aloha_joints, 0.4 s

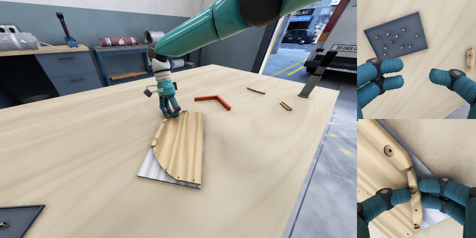R joints 75 43 -84 51 100 -84 26, 504 -283 12, -31 2 -95, 95 -8 -31, 8, tips 0 -14 129, 12 10 130, -12 12 130. L joints 95 63 -91 120 90 -71 110, 380 167 150, 0 0 -100, -83 -56 0, 30, tips 0 24 129, 12 -23 131, -12 -23 131. Torso joints 482. Base. Head -39 36. Camera 176 -55 293, 63 -51 -59, -62 -78 0
[1.650, 1.104, -1.595, 2.099, 1.575, -1.244, 1.927, 0.24, 0.000, 0.024, 0.129, 0.012, -0.023, 0.131, -0.012, -0.023, 0.131, 1.312, 0.746, -1.457, 0.890, 1.753, -1.458, 0.452, 0.07, 0.000, -0.014, 0.129, 0.012, 0.010, 0.130, -0.012, 0.012, 0.130, 0.482, 0.000, 0.000, 0.000, -0.675, 0.629]

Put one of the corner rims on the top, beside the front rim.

[1.650, 1.104, -1.595, 2.099, 1.576, -1.244, 1.926, 0.24, 0.000, 0.024, 0.129, 0.012, -0.023, 0.131, -0.012, -0.023, 0.131, 1.309, 0.758, -1.457, 0.915, 1.751, -1.455, 0.465, 0.11, 0.000, -0.016, 0.129, 0.012, 0.012, 0.130, -0.012, 0.015, 0.130, 0.482, 0.000, 0.000, 0.000, -0.674, 0.629]
